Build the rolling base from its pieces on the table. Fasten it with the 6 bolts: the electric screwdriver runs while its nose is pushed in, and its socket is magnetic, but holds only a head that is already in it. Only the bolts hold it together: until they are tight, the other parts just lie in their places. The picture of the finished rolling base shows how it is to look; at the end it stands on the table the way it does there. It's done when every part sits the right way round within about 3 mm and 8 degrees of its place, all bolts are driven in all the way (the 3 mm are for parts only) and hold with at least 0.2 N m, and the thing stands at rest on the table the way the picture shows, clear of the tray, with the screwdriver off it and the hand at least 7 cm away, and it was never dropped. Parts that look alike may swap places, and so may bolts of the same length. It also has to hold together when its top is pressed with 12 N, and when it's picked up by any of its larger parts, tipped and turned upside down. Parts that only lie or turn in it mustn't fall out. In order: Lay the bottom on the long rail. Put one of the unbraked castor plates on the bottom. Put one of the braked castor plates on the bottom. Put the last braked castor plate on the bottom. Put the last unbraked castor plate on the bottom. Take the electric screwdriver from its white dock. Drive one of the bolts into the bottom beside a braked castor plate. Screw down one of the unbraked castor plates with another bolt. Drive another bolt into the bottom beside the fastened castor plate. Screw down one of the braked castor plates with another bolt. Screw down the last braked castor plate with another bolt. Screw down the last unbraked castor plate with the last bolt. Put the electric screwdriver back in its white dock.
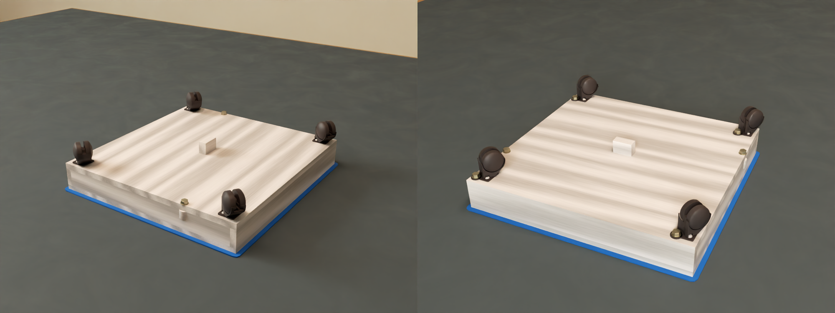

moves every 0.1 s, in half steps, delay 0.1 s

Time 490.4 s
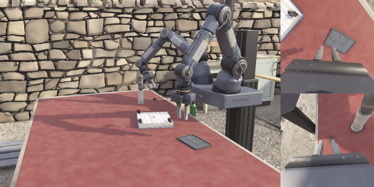C514 R521611747540573445410523464028e551510771 L548606557500600501577501436028e591483574

R506554489467462524500
R507552488479476516500
R509542487492490506500
R508528489
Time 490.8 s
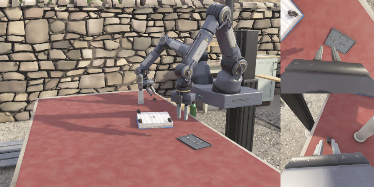C514 R522623745544567440419501441028e548524776 L548606557500600501577501436028e591483574

R506512493
hold
hold
hold
hold
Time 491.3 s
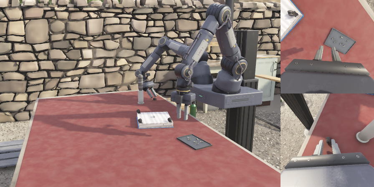C514 R522625744544567440419501441028e548527777 L548606557500600501577501436028e591483574

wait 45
R501506493
R502514486499500503497
R506516484499500503507
R509514487500500500500
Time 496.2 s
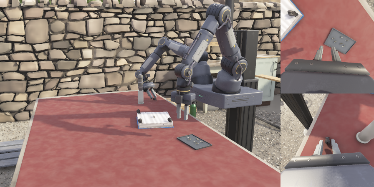C514 R522627742544567440419500441028e547528777 L548606557500600501577501436028e591483574

R507508492
hold
hold
R502498499500500500475
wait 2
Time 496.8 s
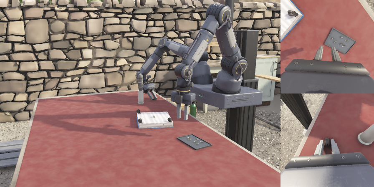C514 R523629741544567440419501441025e547529777 L548606557500600501577501436028e591483574

hold
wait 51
R502496499
R502480499
R502458499
